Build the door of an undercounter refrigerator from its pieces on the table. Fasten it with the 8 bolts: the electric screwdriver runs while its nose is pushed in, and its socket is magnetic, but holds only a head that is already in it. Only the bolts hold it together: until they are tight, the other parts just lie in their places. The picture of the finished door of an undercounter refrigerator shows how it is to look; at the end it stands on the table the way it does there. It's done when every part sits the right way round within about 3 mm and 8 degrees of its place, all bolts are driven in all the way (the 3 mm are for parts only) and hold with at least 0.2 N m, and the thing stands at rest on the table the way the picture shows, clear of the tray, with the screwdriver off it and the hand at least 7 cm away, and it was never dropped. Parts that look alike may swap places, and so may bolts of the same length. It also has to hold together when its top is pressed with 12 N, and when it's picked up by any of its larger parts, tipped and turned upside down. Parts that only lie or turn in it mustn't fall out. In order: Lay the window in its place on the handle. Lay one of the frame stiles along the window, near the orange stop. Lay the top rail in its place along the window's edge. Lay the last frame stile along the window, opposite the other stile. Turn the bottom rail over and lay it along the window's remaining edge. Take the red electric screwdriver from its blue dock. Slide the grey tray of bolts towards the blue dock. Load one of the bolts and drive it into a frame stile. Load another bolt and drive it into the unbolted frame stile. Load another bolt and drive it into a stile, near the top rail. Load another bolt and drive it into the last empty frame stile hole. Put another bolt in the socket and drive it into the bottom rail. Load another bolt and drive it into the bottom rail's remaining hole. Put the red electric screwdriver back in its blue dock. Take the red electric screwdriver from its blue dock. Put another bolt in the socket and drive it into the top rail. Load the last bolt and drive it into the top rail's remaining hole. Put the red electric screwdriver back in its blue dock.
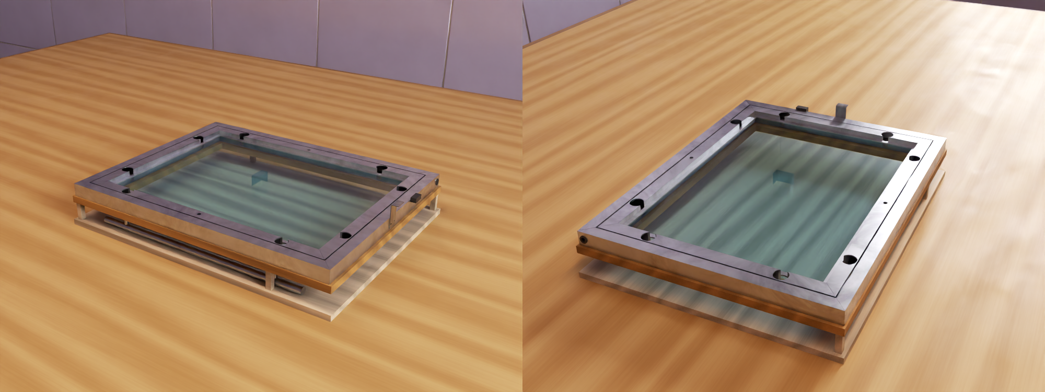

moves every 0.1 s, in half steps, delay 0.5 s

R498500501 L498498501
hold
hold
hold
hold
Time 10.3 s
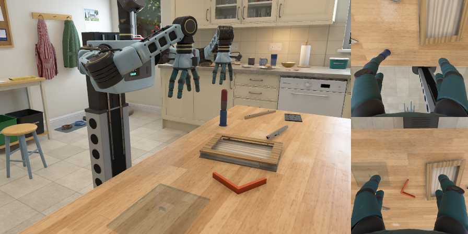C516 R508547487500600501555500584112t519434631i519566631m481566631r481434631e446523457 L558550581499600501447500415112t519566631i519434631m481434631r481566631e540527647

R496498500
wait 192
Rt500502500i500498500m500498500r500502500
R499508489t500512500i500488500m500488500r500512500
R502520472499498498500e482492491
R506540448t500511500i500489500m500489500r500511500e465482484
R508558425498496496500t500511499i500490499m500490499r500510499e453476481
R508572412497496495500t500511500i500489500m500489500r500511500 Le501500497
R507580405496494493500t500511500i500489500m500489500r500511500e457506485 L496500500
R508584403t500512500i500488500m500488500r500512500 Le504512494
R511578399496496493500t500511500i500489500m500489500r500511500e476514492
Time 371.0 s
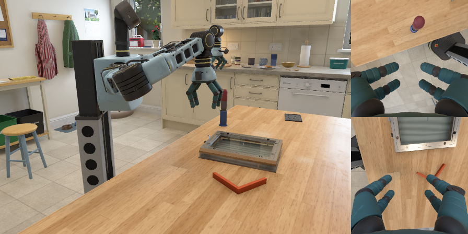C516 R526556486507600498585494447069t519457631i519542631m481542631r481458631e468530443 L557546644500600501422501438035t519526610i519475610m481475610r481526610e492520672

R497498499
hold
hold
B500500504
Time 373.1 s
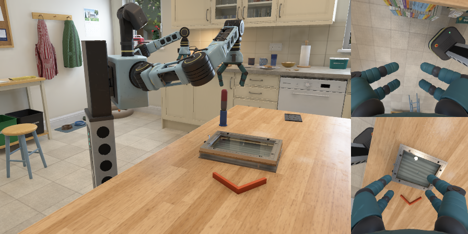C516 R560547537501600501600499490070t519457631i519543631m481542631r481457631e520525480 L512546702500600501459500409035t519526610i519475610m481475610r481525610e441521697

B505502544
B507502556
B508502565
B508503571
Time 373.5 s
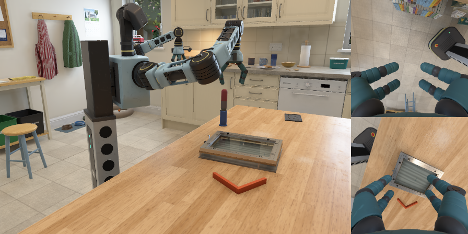C516 R562547545501600501600499496070t519457631i519543631m481542631r481457631e526525487 L504546708500600501464501407035t519526610i519475610m481475610r481526610e433521698

B508503574
B508503573
B508503569
B508503563
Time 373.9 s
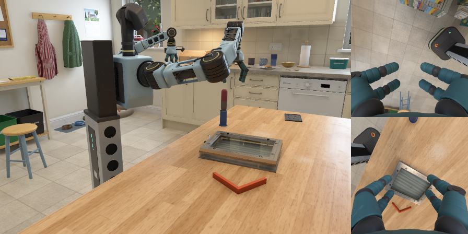C516 R566547563501600501600499508070t519457631i519543631m481542631r481457631e537525501 L489546717500600501476501403035t519526610i519475610m481475610r481525610e420521699

B506502553
B505501541
B503501527
B501500512
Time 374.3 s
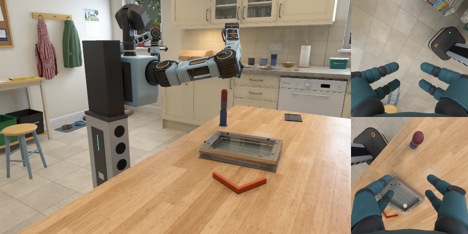C516 R568547595501600501596499530070t519457631i519543631m481542631r481457631e553525528 L459546729500600501497501400035t519526610i519475610m481475610r481525610e396521697

hold
hold
hold
hold
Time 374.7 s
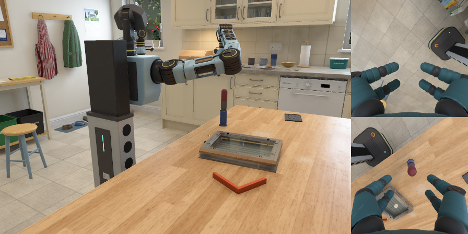C516 R564547619500600501590499544070t519457631i519543631m481542631r481457631e561525550 L436546734500600500513500401035t519526610i519475610m481475610r481525610e378521692

hold
hold
hold
hold
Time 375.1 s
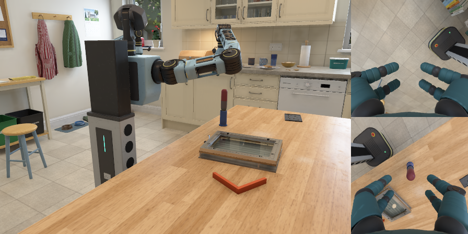C516 R564547621500600501589499546070t519457631i519543631m481542631r481457631e561525553 L433546734500600501515501401035t519526610i519475610m481475610r481525610e376521691

hold
hold
hold
hold
hold
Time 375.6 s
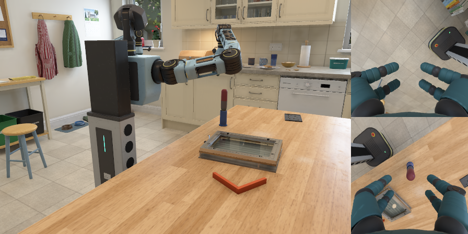C516 R564547622500600501589499546070t519457631i519543631m481542631r481457631e561525553 L433546734499600501515501401035t519526610i519475610m481475610r481525610e376521691

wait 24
R500508496t500505500i500494500m500495500r500505500
R505528491
R510550488t500505500r500505500
R514566484t500507499i500489499m500488499r500512499
R514574484t500517497i500474495m500474495r500526495
R513578485t500500501i500501500m500501500r500499500
R510582488t500496501i500507501m500507501r500493501
R506584490
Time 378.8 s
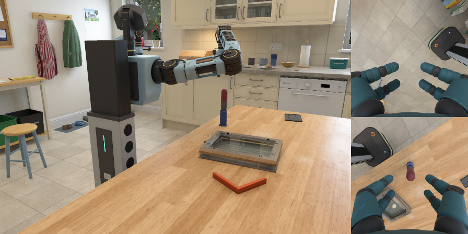C516 R564550621500600501589499546061t519461631i519539631m481539631r481461631e561526552 L433546734499600500515501401035t519526610i519475610m481475610r481525610e376521691

R501580493t500496500
R496570495503500501500
R496552497
R496530500
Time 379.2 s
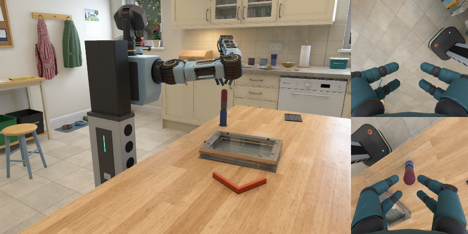C516 R567562619500600501589499546040t519469630i519526630m481526630r481474630e561531547 L433546734499600500515501401035t519526610i519475610m481475610r481526610e376521691

R497512499
hold
hold
hold
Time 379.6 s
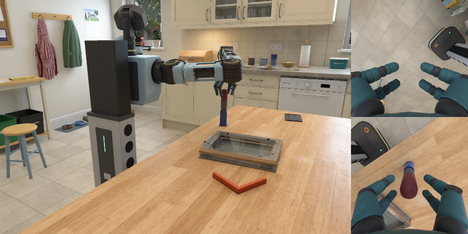C516 R567576618500600501589499546057t519463631i519536631m481536631r481464631e560534543 L433546734499600500515501401035t519526610i519475610m481475610r481525610e376521691

hold
hold
hold
hold
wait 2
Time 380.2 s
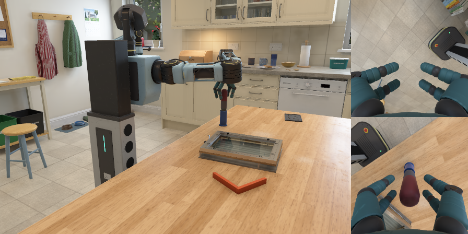C516 R567579618500600502589499546057t519463631i519536631m481536631r481464631e560535542 L433546734499600501515501401035t519526610i519475610m481475610r481525610e376521691

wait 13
R499506498t500510500i500490500m500491500r500509500
R499522498t500512500i500488500m500488500r500512500
R499538498t500512500i500488500m500488500r500512500
R497544499t500506499i500490498m500490498r500510498
R498542501t500517495i500474491m500474491r500526491
R500536500t500527489i500461480m500461480r500539480
R500526500t500499501i500503502m500503502r500497502
R499516498t500491504i500513505m500514505r500488505
R499516498t500488504i500515505m500516505r500486505
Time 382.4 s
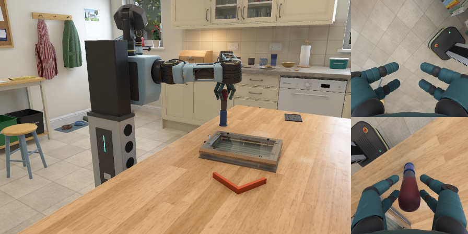C516 R567582618500600502589499546037t519473631i519527631m481527631r481473631e560536542 L433546734499600500515501401035t519526610i519475610m481475610r481525610e376521691

Rt500493502i500512503m500512503r500489503
Rt500499500i500503500m500503500r500498500
Ri500499499m500499499
Ri500497499m500497499r500503499
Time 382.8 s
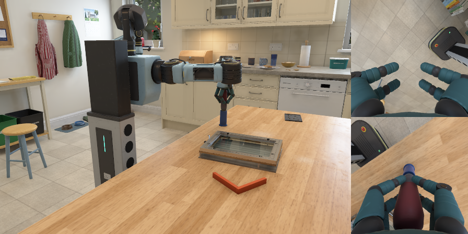C516 R567587618500600502589499546010t519486628i519512627m481511627r481487627e559537542 L433546734500600501515501401035t519526610i519475610m481475610r481525610e376521691

Rt500506500i500494500m500495500r500507500
Ri500495500r500506500
Rt500506500i500495500m500495500r500506500
Rt500502500i500499500m500499500r500502500
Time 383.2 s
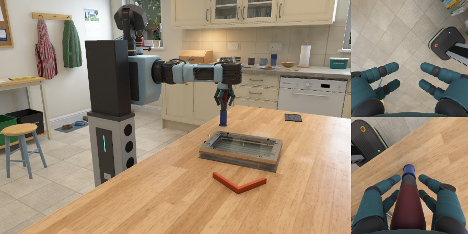C516 R567589618500600502589499546035t519475632i519526632m481526632r481474632e559537542 L433546734499600500515501401035t519526610i519475610m481475610r481525610e376521691

Rt500506498i500492498m500492498r500509497
Rt500510496i500485495m500485495r500516494
Rt500515494i500478491m500478491r500523490
Rt500515494i500478490m500479490r500523489
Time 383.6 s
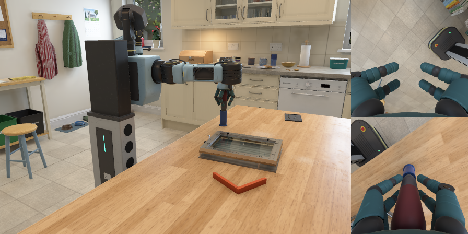C516 R567589618500600502589499546025t519480631i519521631m481522631r481479632e559537542 L433546734499600500515501401035t519526610i519475610m481475610r481525610e376521691

Ri500480490m500482491
Rt499511495i500483492m500484493r500519491
Rt499509496i500485493m500487494r500516492
Rt499507497i500487494m500489495r500514494
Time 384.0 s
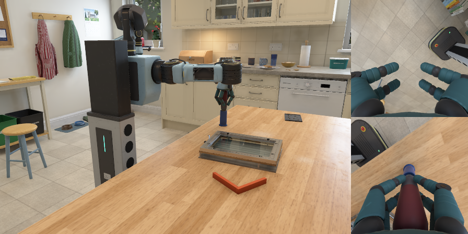C516 R567589618500600502589499546012t519486630i519514630m481514630r481486630e559537542 L433546734499600501515501401035t519526610i519475610m481475610r481525610e376521691

Rt499511495i500482491m500483492r500519490
Rt499512494i500481490m500482491r500521489
hold
Rm500482491
Rt499512495
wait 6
R500492500
R500482500
R500466500
R497448499i500481490
R497428499
R497406499
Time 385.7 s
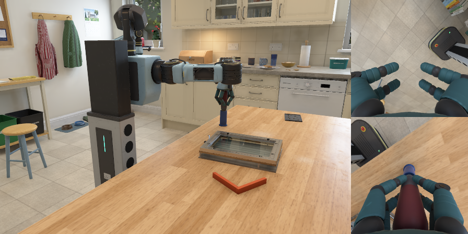C516 R567589618500600502589499546009t519488629i519513629m481512629r481487630e559537542 L433546734499600501515501401035t519526610i519475610m481475610r481525610e376521691

R497392499497500499500m500481491
R497388499t499511495e507470528
R497400499
R499422498
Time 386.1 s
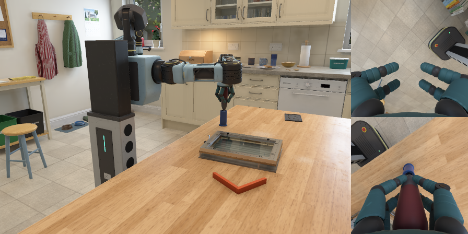C516 R567584618500600502589499546008t519488629i519513629m481512629r481488630e560536542 L433546734499600500515501401035t519526610i519475610m481475610r481525610e376521691

R497448499
R497472499
hold
R499494498i500480490
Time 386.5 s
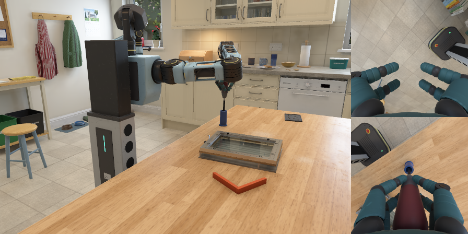C516 R567566618500600501589499546008t519488629i519513629m481512629r481488630e560533545 L433546734499600501515501401035t519526610i519475610m481475610r481526610e376521691

hold
hold
hold
hold
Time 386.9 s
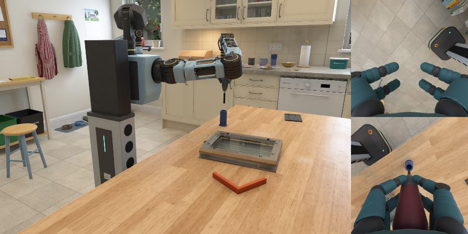C516 R567558618500600501589499546008t519488629i519513629m481512629r481488630e561530547 L433546734499600501515501401035t519526610i519475610m481475610r481526610e376520691

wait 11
Rm501481490r501520490
Rt499511496
hold
Ri501480490m501481490r501520490
Ri501480490m501481490r501520490
Rt499511495i501480490m501481490r501520490
Ri501480490m501481490r501520490
Ri501480490m501481490r501520490
Ri501480490m501481490r501520490
Ri501480490m501481490r501520490
Ri501480490m501481490r501520490
Ri501480490m501481490r501520490
Ri501480490m501481490r501520490
Ri501480490m501481490r501520490
Ri501480490m501481490r501520490
Ri501480490m501481490r501520490
Ri501480490m501481490r501520490
Ri501480490m501481490r501520490
Ri501480490m501481490r501520490
Ri501480490m501481490r501520490
Ri501480490m501481490r501520490
Ri501480490m501481490r501520490
Ri501480490m501481490r501520490
R497492499i501480490m501481490r501520490 L497496499
R497480499i501480490m501481490r501520490e500482504 L497484499
R497464499i501480490m501481490r501520490e499464503 L497466499e504470500
R497452499i501480490m501481490r501520490e499452503 L496454497e503456501
R496454497i501480490m501481490r501520490e501454502 L496456497
R496466497i501480490m501481490r501520490 L498468496
Ri501480490m501481490r501520490
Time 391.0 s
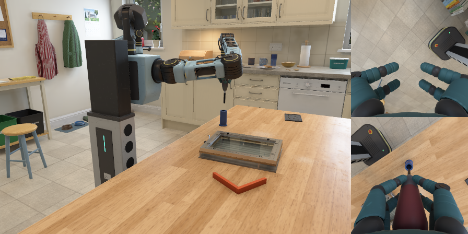C516 R567558618500600501589499546008t519488630i519513629m481512629r481488630e561530547 L433546734499600500515501401035t519526610i519475610m481475610r481525610e376520691

Ri501480490m501481490r501520490
Ri501480490m501481490r501520490 L497498499
Ri501480490m501481490r501520490
Ri501480490m501481490r501520490
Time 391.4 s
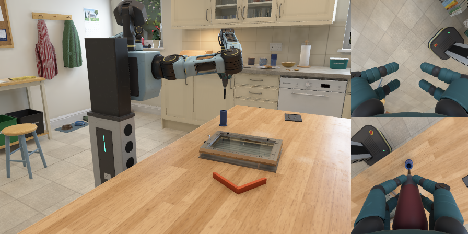C516 R567551618500600501589499546008t519488630i519513629m481512629r481488630e561524547 L433539734499600501515501401035t519526610i519475610m481475610r481526610e376514691

Ri501480490m501481490r501520490
Ri501480489m501481489r501520490
Ri501480489m501481489r501520490
R496498500500502500500t499510496i501480490m501481490r501520490 L501510502500502500500t500496499i500504499m500504499r500496499
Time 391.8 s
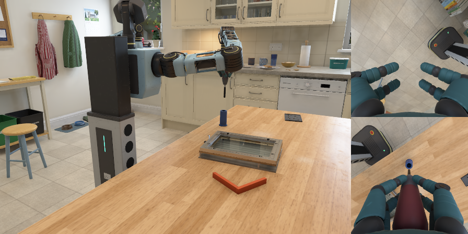C516 R567550618500600501589499546008t519488630i519513629m481512629r481488630e561522547 L433538734499600500515501401035t519526610i519475610m481475610r481525610e376512691

R493498504500504500500i501480490m501481490r501520490 L508530507500504500500
R481498511500510500500i501480489m501481490r501520490 L516558514500510500500i500504499m500504499r500496499
R464498522499520503500i501480489m501481490r501520490 L525588523500514500500t500495500i500505500m500505500r500495500
R442498537501532506500i501480489m501481490r501520490 L530610530500520500500t500495500i500505500m500505500r500495500
R421500552500546509500i501480489m501481490r501520490 L534624532502522499500t500495500i500505500m500505500r500495500
R406502564501556511500i501480489m501481490r501520490e506476557 L535628534502522499500t500495500i500505500m500505500r500495500e529540513
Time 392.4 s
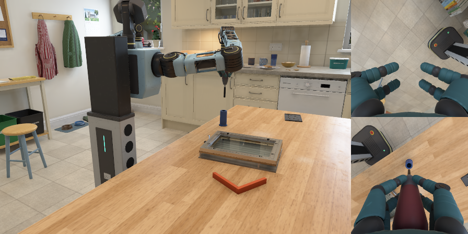C516 R567550618500600501589499546008t519488630i519513629m481512629r481488630e561522548 L433538734499600501515501401034t519525610i519475610m481475610r481525610e376513691

R392504571501564511500i501480489m501481490r501520490 L533630535501522497500t500495500i500505500m500505500r500495500
R387504573503568512500i501480489m501481490r501520490 L531628536501522497500t500495500i500505500m500505500r500495500
R385504574503570512500i501480489m501481490r501520490 L528626535501522497500t500495500i500505500m500505500r500495500
R385504574504570513500i501480489m501481490r501520490e494474574 L525612532504520498500t500499499i500501499m500501499r500499499
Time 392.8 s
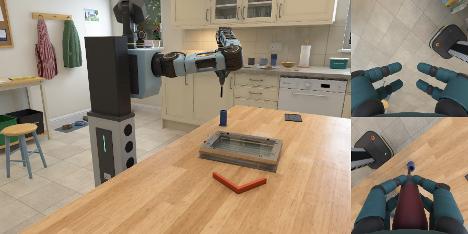C516 R562550622499600501593501537008t519488630i519513629m481512629r481488630e561521550 L437551738499600500508500400023t519519609i519480609m481481609r481520609e379517693

R382504573506570513500i501480489m501481490r501520490 L520588523504516498500t500497498i500505497m500505497r500495497
R381502571506570513500i501480489m501481490r501520490 L514556515t500494496i500509494m500509494r500491494
R381502571508570512500i501480489m501481490r501520490 L507528505t500492495i500512492m500512492r500488492
R385502570508568512500i501480489m501481490r501520490 L503510501502502499500
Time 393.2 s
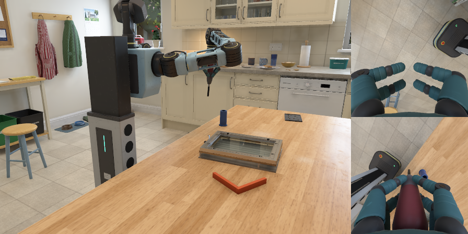C516 R545551634494600502600506502008t519488630i519512629m481512629r481488630e562517561 L443573744499600500495500400011t519513609i519486609m481486609r481514609e385525695

R390504567508566512500i501480490m501481490r501520490e470472579 Lt500503503i500496504m500496504r500504504
R403504561507558510500i501480490m501481490r501520490
R421502548508548507500i501480489m501481490r501520490
R442500533507534505500i501480489m501481490r501520490
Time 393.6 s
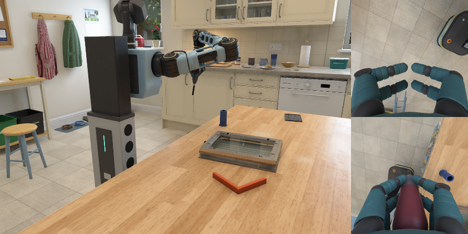C516 R526552647490599508592513462008t519488630i519512629m481512629r481488630e561513574 L447590749499600500485500401002t519509607i519491607m481491607r481509607e391531696

R464498518504522505500i501480489m501481490r501520490
R482496509i501480489m501481490r501519490
Ri501480490m501481490r501519490
Ri501480490m501481490r501519490
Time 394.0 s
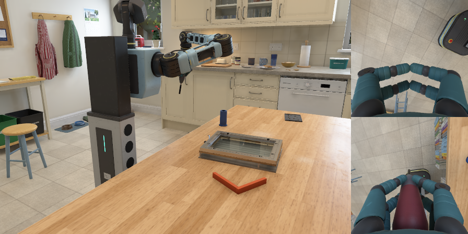C516 R507554660488598516570519431008t519488630i519512629m481512629r481488630e556508588 L448591750500600501484501401000t519508608i519493607m481492607r481508607e392532696

Ri501480490m501481490r501520491
Ri501480489m501481490r501520490
Ri501480489m501481490r501519490
Ri501480490m501481490r501519490
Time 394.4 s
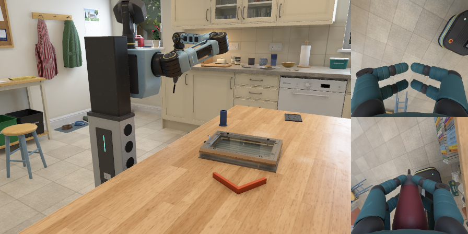C516 R499554665489597520557522421008t519488630i519512629m481512629r481488630e553506593 L448591750500600501484501401003t519510609i519490609m481490609r481510609e392532696

Ri501480490m501481490r501519490 B503500495
Ri501480490m501481490r501519490 B510501481
Ri501480490m501481490r501519490 B520503463
Ri501480490m501481490r501519490 B528503447
Ri501480489m501481490r501519490 B533503439
Ri501480489m501481490r501519490 B534503437
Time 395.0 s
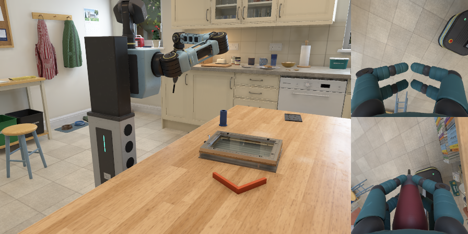C516 R499554665489597520557523421008t519488630i519512629m481512629r481488630e553506594 L448591750500600501484501401003t519510609i519490609m481490609r481510609e392532696

Ri501480489m501481490r501519490 L497494495 B531503442
Ri501480490m501481490r502519490 B525502452
Ri501480490m501481490r502519491 B517502469
Ri501480489m501481490r502519490 B508501485
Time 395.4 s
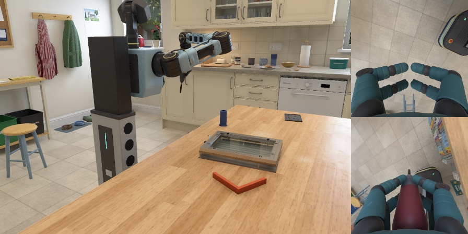C516 R512554665491597521547523415008t519488630i519512629m481512629r481488630e557507589 L472591755500600501472501404003t519510609i519490609m481490609r481510609e407532706

Ri502480489m502481490r502519490 B506503487
Ri502480489m502481490r502519490 B513506473
Ri502480490m502481490r502519491 B522509456
Ri502480490m502481490r502519491 B529511443
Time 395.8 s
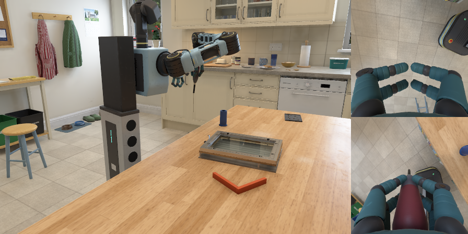C516 R531554663495597523533523408008t519488630i519512629m481512629r481488630e563506580 L505591758500600501457501410003t519510609i519490609m481490609r481510609e434532721

Ri502480490m502481490r502519490 B532513438
Ri502480490m502481490r502519490 B531513439
Ri502480490m502481490r502519490 B526511447
Ri502480489m502481490r502519490 B519508460
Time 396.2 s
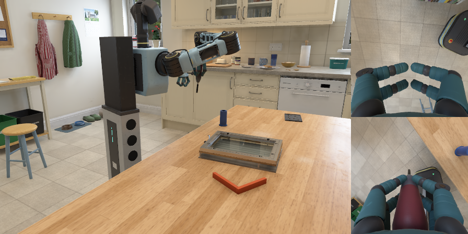C516 R535553660497597523527523406008t519488630i519512629m481512629r481488630e563506577 L516590758501600501452501412003t519510609i519490609m481490609r481510609e444532725

Ri502480489m502481490r502519490 B511504478
Ri502480489m502481490r502519490 B506503488
Ri502480489m502481490r502519490 B508506481
Ri502480489m502481490r502519490 B514512464
